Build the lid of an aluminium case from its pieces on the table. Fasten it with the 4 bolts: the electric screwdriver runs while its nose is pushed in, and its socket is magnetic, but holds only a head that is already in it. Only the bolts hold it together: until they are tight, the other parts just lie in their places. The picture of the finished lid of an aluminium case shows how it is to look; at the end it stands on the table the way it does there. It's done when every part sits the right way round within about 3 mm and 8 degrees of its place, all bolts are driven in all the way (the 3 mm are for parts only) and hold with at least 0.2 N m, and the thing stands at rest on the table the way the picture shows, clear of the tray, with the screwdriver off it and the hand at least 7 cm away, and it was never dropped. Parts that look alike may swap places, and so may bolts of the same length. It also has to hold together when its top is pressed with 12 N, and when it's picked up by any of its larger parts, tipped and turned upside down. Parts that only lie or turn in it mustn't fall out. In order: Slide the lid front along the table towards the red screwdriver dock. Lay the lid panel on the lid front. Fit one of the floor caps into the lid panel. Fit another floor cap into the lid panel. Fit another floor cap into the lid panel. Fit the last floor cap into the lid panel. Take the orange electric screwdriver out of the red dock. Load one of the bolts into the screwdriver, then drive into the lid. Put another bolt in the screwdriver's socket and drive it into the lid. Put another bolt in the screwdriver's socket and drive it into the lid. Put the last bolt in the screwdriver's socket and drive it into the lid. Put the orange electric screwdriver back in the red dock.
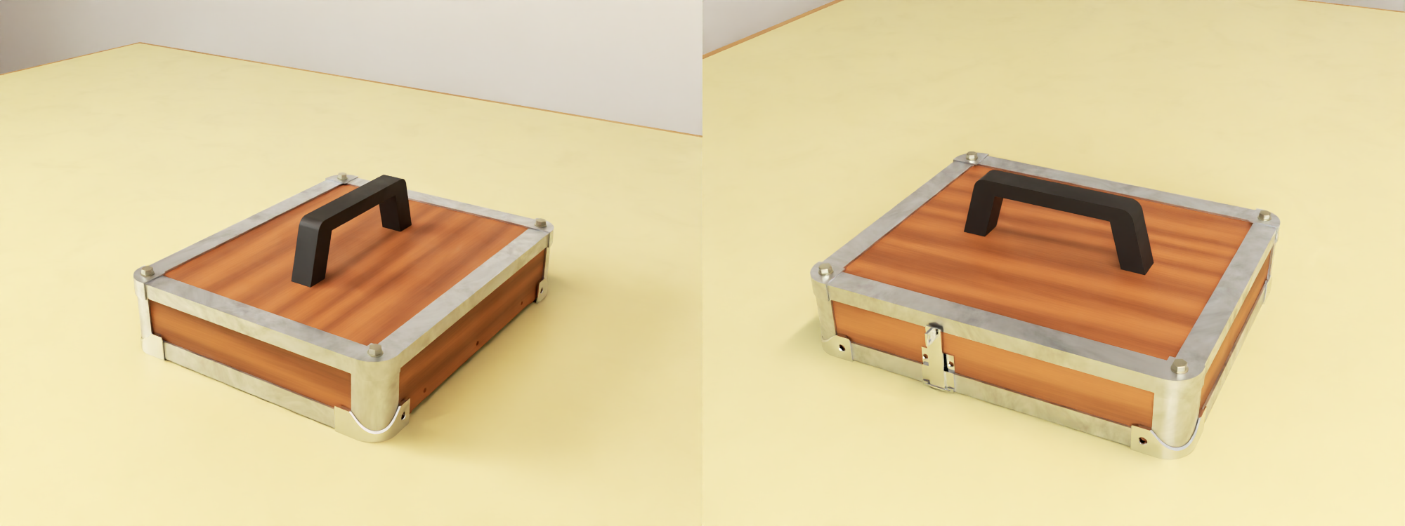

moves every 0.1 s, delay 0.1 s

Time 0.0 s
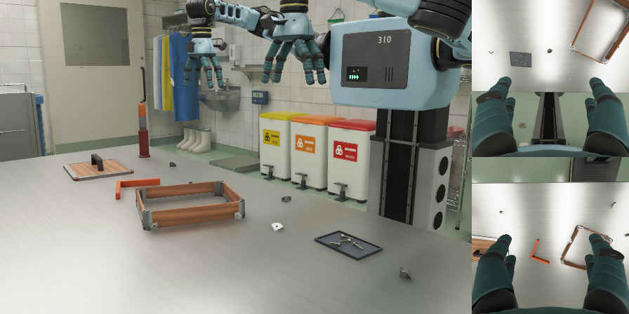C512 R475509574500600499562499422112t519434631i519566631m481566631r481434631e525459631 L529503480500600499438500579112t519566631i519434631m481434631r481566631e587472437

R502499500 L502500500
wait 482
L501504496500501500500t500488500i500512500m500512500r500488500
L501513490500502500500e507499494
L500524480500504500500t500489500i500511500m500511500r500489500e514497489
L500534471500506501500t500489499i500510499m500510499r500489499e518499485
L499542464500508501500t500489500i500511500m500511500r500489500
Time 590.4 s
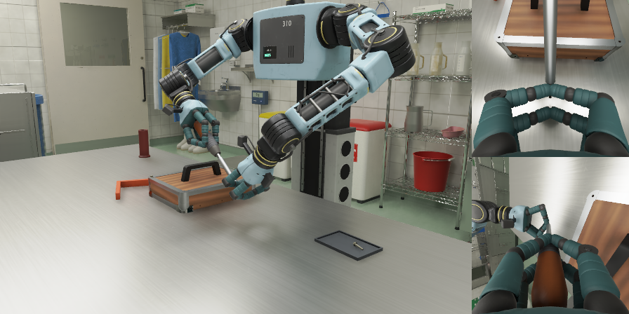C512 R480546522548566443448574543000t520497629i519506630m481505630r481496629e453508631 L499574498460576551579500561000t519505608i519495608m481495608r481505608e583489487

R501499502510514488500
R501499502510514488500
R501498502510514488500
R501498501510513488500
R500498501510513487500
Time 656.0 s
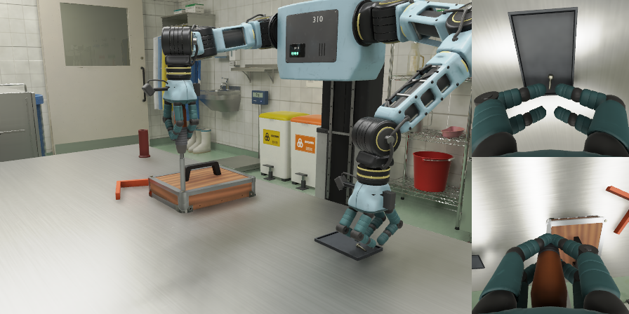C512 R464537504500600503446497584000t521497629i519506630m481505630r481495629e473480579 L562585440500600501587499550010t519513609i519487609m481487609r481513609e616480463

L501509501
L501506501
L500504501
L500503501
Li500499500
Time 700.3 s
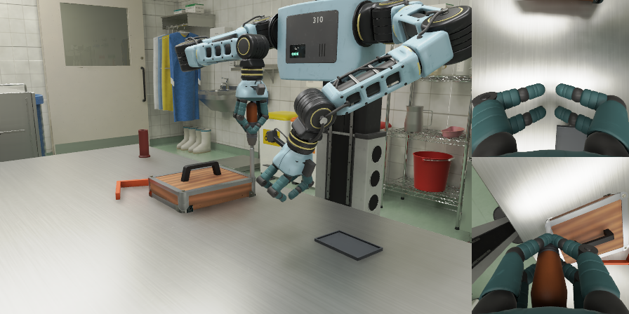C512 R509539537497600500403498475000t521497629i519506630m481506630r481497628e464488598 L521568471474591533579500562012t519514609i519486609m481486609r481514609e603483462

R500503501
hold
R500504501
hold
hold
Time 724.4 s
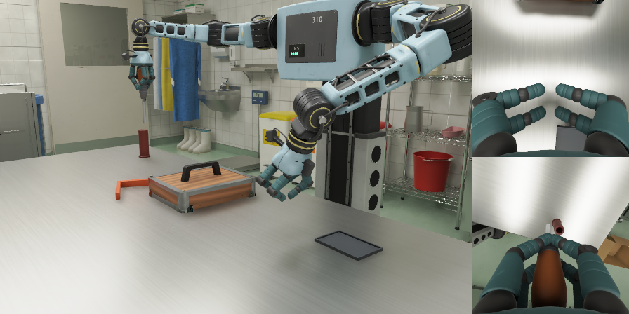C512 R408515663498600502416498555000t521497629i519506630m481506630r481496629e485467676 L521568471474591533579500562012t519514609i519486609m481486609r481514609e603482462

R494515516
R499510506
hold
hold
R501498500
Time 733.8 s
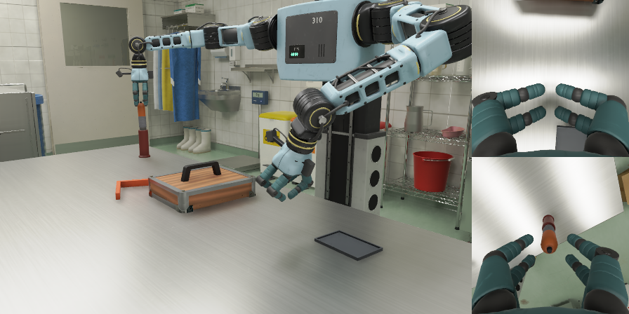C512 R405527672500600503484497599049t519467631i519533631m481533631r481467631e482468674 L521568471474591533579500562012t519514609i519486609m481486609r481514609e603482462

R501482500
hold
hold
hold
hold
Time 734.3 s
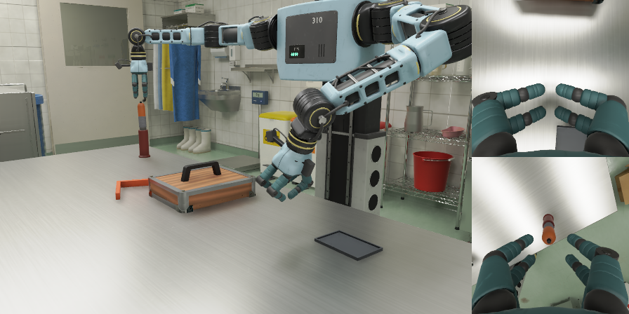C512 R405523672500600504484497599049t519467631i519533631m481533631r481467631e482468674 L521568471474591533579500562012t519514609i519486609m481486609r481514609e603482462

hold
hold
hold
hold
hold
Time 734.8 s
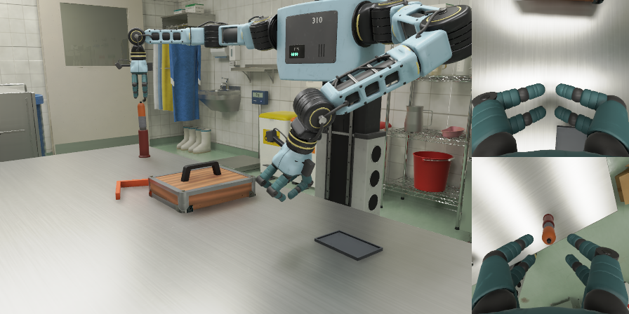C512 R405523672500600504484497599049t519467631i519533631m481533631r481467631e482468674 L521568471474591533579500562012t519514609i519486609m481486609r481514609e603482462

done
